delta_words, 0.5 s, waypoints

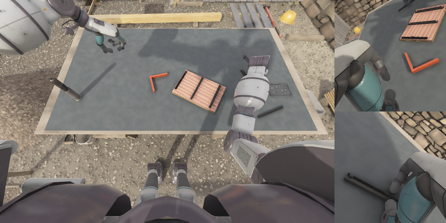R 598 716 534, 3 100 0, 95 -3 32, 7, tips 24 38 133, 26 78 135, 9 55 92. L -280 479 550, 0 100 0, -94 0 -35, 10, tips 24 -36 134, 26 -80 135, 8 -54 93. Base. Head 0 68. Camera 725, 0 93 38, 100 0 0

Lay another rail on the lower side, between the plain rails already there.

R down 9 away 1 tipaway 0t500500500i500500500m500500499 L right 0t500501500i500500500m500500500 B500500500
